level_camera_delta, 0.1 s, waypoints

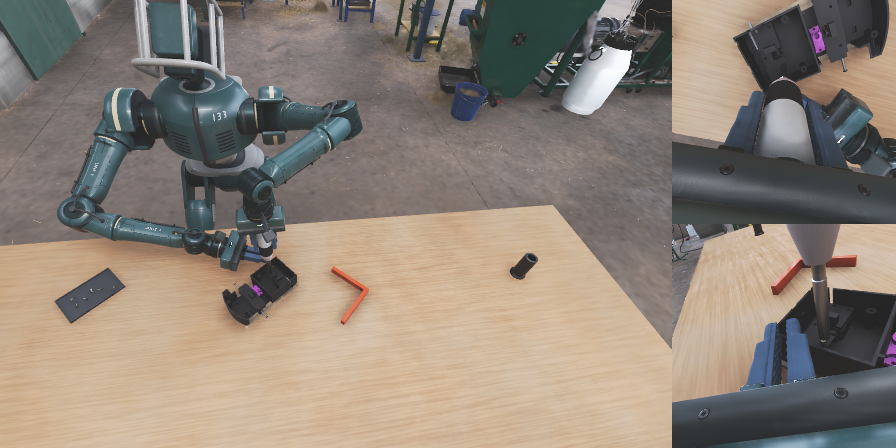R -157 796 548, 98 20 -9, -9 0 -100, 7. L -144 680 509, 0 100 0, -98 0 -18, 37. Base. Camera 863, 5 75 65, 100 -6 0

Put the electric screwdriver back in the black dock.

R499505500500500502501 L499499499500531500465 B500500500
